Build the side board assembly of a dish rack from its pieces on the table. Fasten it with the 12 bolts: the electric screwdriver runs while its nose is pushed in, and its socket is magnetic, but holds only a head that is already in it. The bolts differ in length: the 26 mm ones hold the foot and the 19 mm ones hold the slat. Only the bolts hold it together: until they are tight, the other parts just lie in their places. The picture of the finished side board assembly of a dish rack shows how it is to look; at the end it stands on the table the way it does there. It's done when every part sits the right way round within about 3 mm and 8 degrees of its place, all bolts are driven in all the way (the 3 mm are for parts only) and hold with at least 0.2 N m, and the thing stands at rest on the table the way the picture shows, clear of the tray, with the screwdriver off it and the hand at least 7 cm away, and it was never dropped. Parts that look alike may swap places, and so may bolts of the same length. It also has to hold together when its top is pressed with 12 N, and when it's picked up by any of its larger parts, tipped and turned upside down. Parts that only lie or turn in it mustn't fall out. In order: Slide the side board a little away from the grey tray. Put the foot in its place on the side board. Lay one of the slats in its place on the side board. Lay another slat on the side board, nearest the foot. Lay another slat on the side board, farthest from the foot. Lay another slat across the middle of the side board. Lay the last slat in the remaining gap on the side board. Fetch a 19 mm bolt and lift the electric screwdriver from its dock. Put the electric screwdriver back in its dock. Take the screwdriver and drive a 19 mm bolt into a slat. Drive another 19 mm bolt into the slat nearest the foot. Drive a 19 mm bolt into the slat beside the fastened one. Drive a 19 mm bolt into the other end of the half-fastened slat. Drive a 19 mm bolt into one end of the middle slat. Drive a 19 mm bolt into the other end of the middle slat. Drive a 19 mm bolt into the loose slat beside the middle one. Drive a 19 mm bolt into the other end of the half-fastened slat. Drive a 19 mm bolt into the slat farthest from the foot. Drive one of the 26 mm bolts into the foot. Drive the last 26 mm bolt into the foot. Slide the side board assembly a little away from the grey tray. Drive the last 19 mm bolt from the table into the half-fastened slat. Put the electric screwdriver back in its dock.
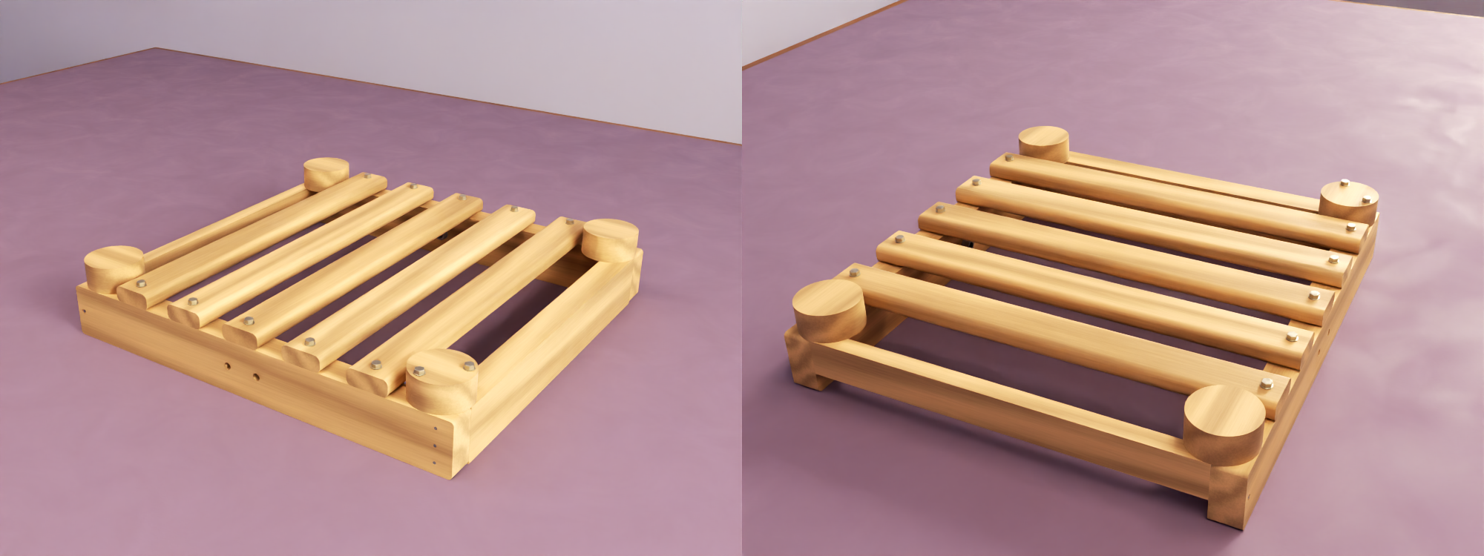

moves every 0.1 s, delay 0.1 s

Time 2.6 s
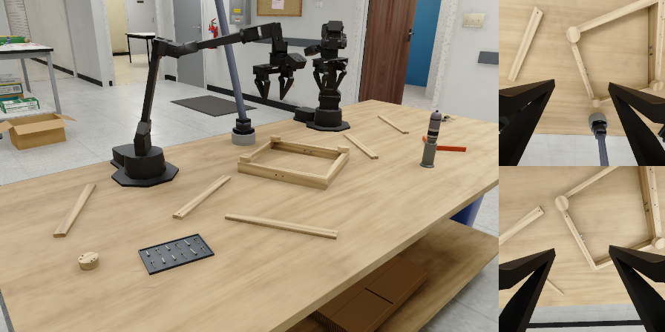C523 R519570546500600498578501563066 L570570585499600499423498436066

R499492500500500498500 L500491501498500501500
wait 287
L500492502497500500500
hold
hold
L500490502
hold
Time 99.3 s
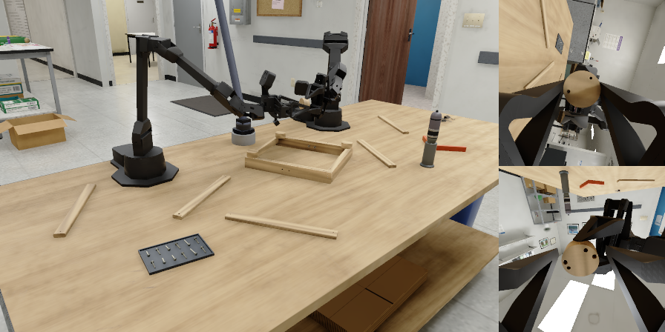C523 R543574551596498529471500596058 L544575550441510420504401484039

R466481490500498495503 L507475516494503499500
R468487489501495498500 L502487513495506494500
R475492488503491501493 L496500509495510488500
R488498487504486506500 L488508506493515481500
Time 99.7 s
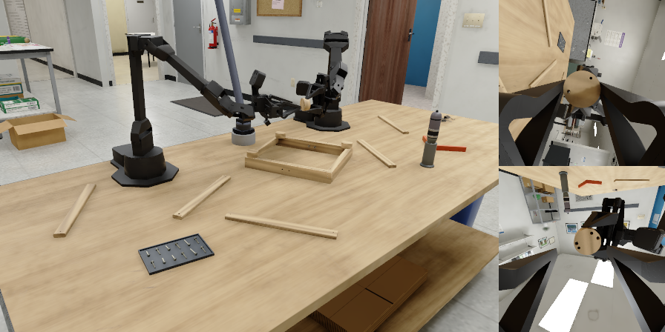C523 R535573547595498533467498595056 L545576553438513423497401486039

R498507486504481511496 L484514502492519475500
R503514484503479516500 L484523497492521469500
R504525479502479522500 L489528494492521466500
R501530473499481527500 L496532491491520464500
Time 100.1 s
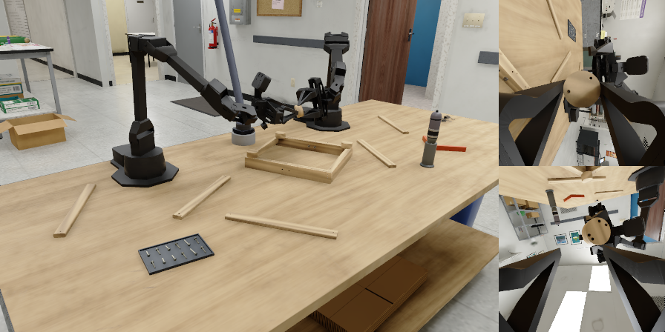C523 R534578543585511551450485586052 L540584553429529436466406496039

R498534466497484531500 L503534488491518463500
R495537457494488534500 L510534484491517463500
R493538448491493536503 L516533481491515462500
R492537439489498536500 L522530477490514462500
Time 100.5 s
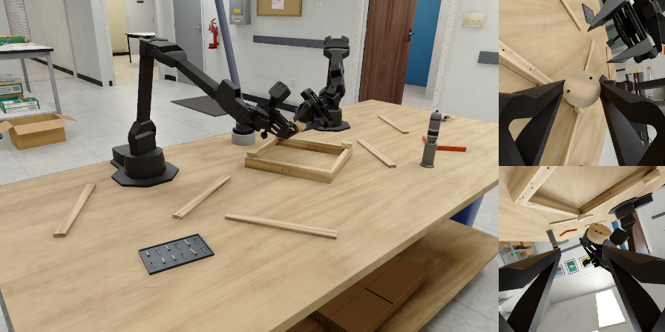C523 R533590532567541562448467578055 L541596549434553447432427512039

R492535433487503536496 L528528473490512461500
R492533430485507535500 L533523468489511461500
R491531429484510533500 L536518465489509461500
R489530428484513531500 L539513463489507462500
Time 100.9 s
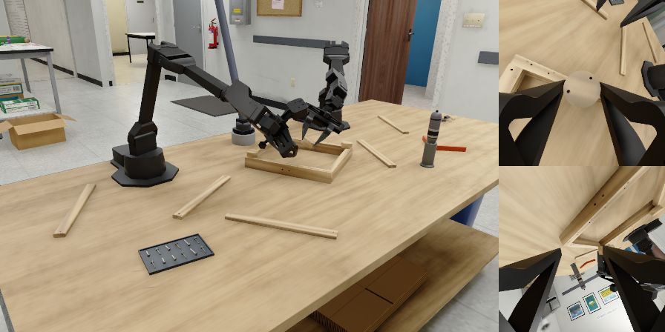C523 R531603512547572551468459586051 L551607541454572448411463527039

R488529427484515529500 L538510465490505465500
R487527426483517527500 L531510470491503473500
R486524424482518526500 L522511477493502481500
R485520423481520524500 L512513485495502489500
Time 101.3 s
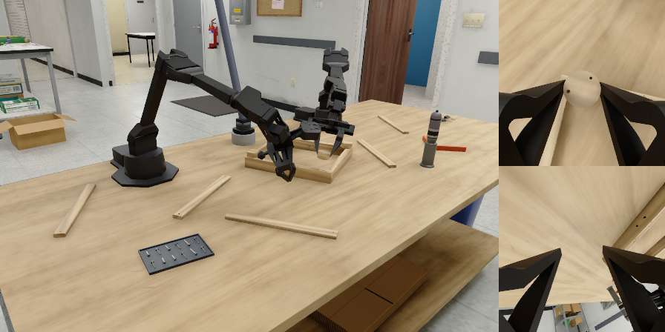C523 R526613490528591531497468595051 L561613532477580445406495533039

R485516424480521523500 L504512492
R485512428480522520500 L500507495
R487509436481520517500 L499503497
R491510450484516511500
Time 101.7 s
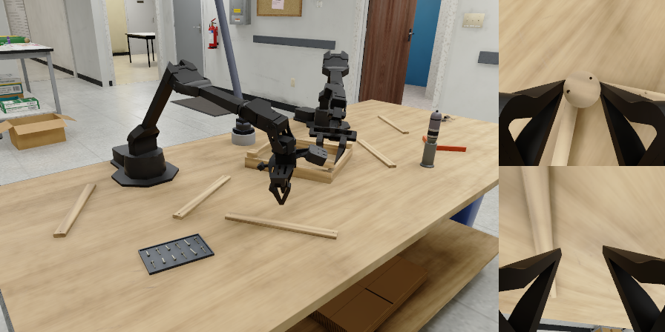C523 R522620469509599508524490596051 L563618531480580443406500534039

R495511464489511507500
R497512479493506503500
R499509489
R501503494
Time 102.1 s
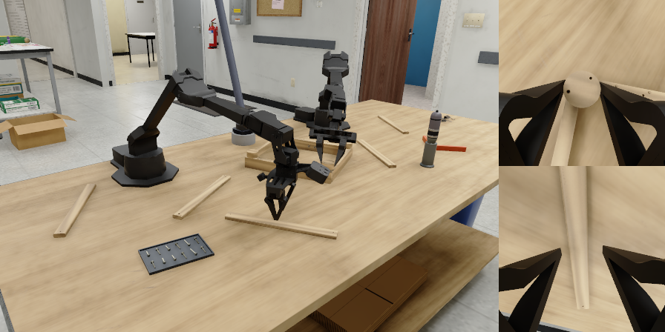C523 R520625460502600499534500594051 L563619531480580443406500534039

hold
R500498498
hold
hold
hold
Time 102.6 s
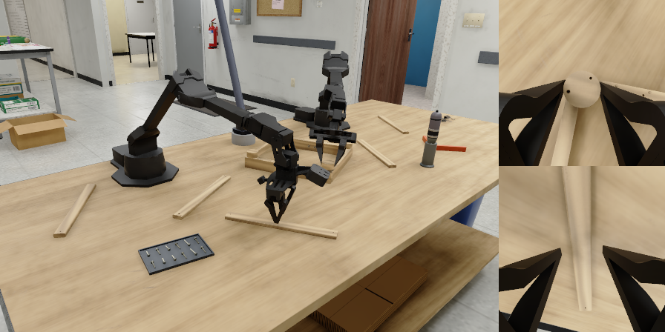C523 R520626460502600498534501594051 L563619531480580443406500534039

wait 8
L498494498
hold
hold
hold
hold
hold
hold
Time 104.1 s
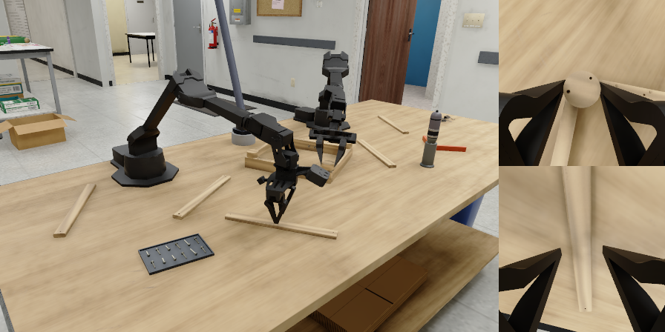C523 R519626460502600499534501594051 L563619531480580444406500534039

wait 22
R501495498
hold
hold
hold
hold
hold
hold
hold
hold
hold
hold
hold
hold
hold
hold
hold
hold
hold
hold
hold
hold
hold
R501497498 L498492497498500501500
R501502498 L497493497498498502500
R500506498500501499500 L497496497498498503500
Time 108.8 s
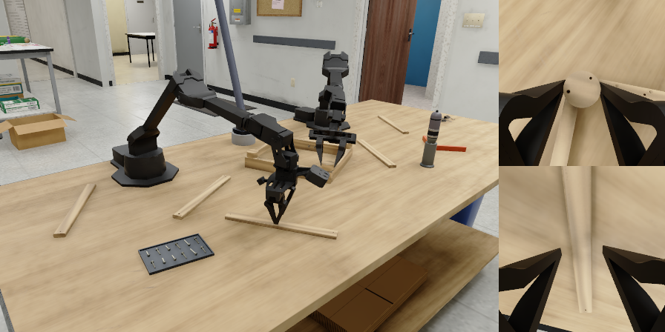C523 R519627460502600498534501594051 L563620531480580444406500533039

R499511498500501500500 L497499497499498503500
R499510498 L497501498
hold
hold
